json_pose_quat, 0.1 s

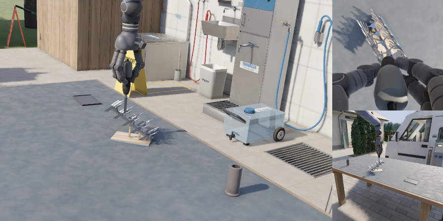R 879 -642 246, 1 0 -100, 99 14 1, 19, tips 0 -21 176, 15 21 178, -15 19 178. Base. Camera 1628 721 657, -54 -78 -32, -84 54 8
{"arm": {"position": [0.879, -0.642, 0.246], "rotation": [0.004, 0.656, 0.754, 0.000], "gripper": 0.019, "thumb": [0.000, -0.021, 0.176], "index": [0.015, 0.021, 0.178], "middle": [-0.015, 0.019, 0.178]}, "base": [0.000, 0.000, 0.000]}

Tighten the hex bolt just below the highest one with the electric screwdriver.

{"arm": {"position": [0.879, -0.642, 0.244], "rotation": [0.004, 0.656, 0.754, 0.001], "gripper": 0.004, "thumb": [0.000, -0.001, 0.168], "index": [0.015, 0.004, 0.171], "middle": [-0.015, 0.004, 0.172]}}
